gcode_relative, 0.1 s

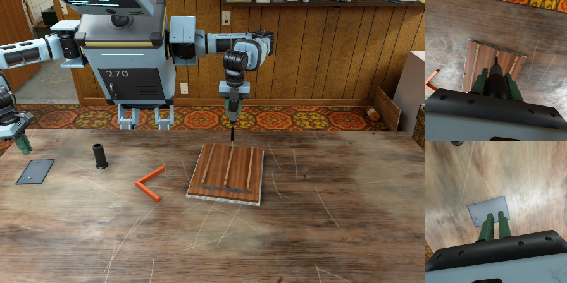R 528 -297 893, 1 15 -99, 100 3 1, 12. L 363 454 958, 1 -1 -100, 9 100 -1, 36. Base. Camera 1488 387 1587, -83 -1 -56, -1 100 0

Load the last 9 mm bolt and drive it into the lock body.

T1 G91 G1 X2.8 Y-10.7 Z-15.7 A-1.8 B-0.1 C0.2 S11.5
T2 G91 G1 X-0.1 Y0.4 Z-1.4 A0.0 B0.0 C0.0 S0.1
